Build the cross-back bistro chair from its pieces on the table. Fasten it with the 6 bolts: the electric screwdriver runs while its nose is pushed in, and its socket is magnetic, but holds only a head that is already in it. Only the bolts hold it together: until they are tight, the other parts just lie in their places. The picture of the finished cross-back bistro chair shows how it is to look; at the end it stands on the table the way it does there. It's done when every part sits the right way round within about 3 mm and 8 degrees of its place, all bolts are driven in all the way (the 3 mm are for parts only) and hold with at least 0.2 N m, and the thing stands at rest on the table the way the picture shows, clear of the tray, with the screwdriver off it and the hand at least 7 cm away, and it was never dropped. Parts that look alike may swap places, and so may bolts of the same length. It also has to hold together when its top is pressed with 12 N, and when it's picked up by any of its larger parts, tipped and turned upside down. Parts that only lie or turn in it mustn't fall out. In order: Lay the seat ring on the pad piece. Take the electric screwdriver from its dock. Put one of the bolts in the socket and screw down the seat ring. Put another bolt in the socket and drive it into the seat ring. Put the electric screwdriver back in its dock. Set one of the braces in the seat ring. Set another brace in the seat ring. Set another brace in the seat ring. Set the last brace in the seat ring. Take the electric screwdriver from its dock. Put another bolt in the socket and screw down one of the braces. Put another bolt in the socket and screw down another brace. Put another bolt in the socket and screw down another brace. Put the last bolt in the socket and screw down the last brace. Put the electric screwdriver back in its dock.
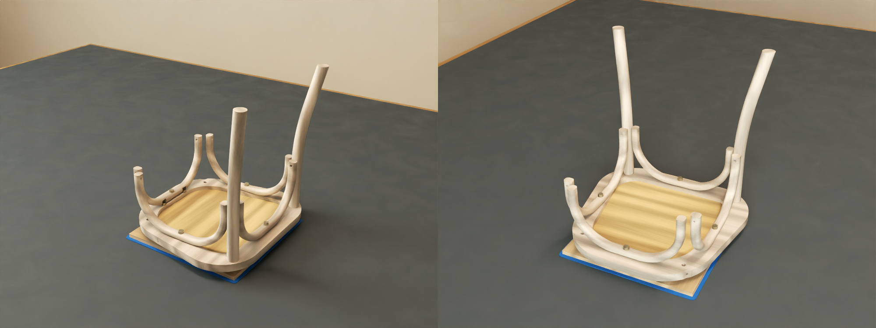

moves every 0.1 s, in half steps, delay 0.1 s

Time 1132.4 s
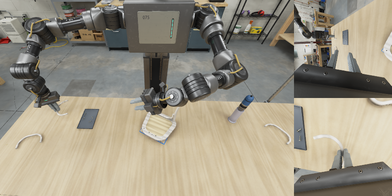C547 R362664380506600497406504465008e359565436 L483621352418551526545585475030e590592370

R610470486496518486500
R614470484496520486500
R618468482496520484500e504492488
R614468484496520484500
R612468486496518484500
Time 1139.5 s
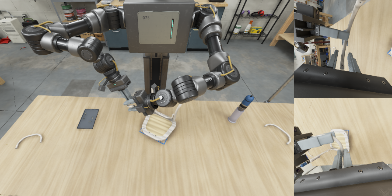C547 R477629367546585474418552525008e385560395 L474625354419553525547584474030e583593369

hold
hold
hold
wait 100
R500500500500500500522
hold
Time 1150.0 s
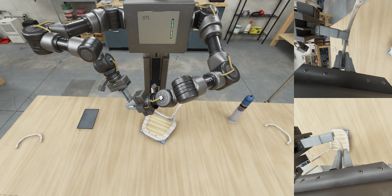C547 R477629367546585474418552525012e385560395 L474625354419553525547584474010e583593369

hold
hold
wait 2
R500496502
R494488504
R490478508498496502500
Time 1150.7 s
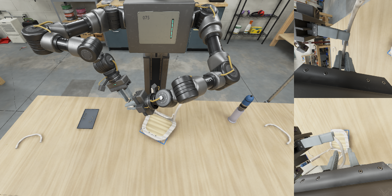C547 R477628367546585474418552525030e385560396 L474625354419553525547584474010e583593369

R494468508492488504500 L502500498500500498500
R504464504484474508500 L506504490500500496500
R522466496470454515500 L517508468496500492500
R538472491458436523500 L527516447494502488500
R552474485449424529500e553472457 L537522425492502482500
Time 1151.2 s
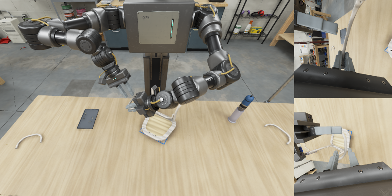C547 R479620368546584471411545491030e387555394 L477627349422557524551581472010e581589368

R556476483447418533500 L544530415490502478500
R558476483445416535500 L552534415489502470500
R556476485445416535500 L559538425485502462500
R556478485445416537500 L569542439481504454500
R556480483445416539500e565472467 L577546455479504450500
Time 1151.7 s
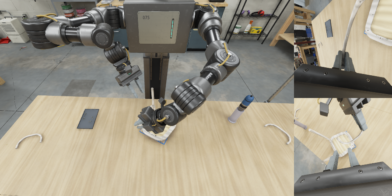C547 R493615364544583465436501423030e402549384 L490635330440578519569562464010e569573365

R560480481445416541500 L585546464479506446500
R560480481447418541500 L589544472479506444500e462460503
R558478485449422541500 L588542488481506446500
R554478485451424541500 L584542510483504450500e510470498
R556474483449422543500 L579538536485504458500
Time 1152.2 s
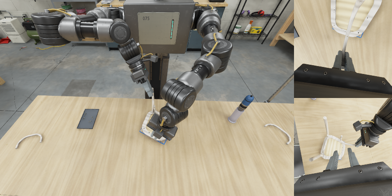C547 R507610359542580458506451413030e419542377 L510646325480598507586521453010e564564365

R556476483449422545500e564468485 L573534549489504466500e544476493
R552476485451426543500 L557528547492504476500
R542482489457436539500 L539528537496502484500
R528490493469452529500 L520532522
R518490492480470520500 L506532508500500496500e498512500
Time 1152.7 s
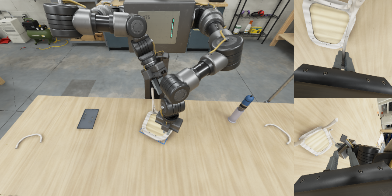C547 R518605356541578452565438456030e433536375 L523654334499600500587501450010e572563364

R508494496490486510500e514492500 L500534502
R502498500 L498534502
L498530500
L498534500
L498522496
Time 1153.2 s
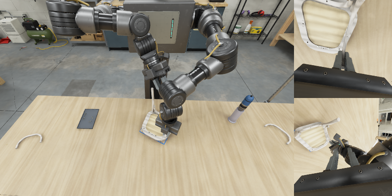C547 R519604356541577451570440463030e434535375 L523661335500600501587500450010e569566365

L500516496
hold
hold
hold
hold
hold
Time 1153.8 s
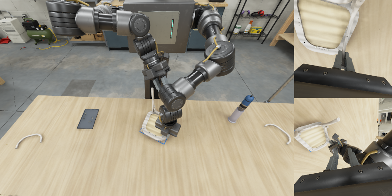C547 R519604356541577451570439463030e434535375 L523664334500600501587501450010e568568365

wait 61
L500500502
L498502502
L498506504
L498508506
L500508506
L500508504
L500506504
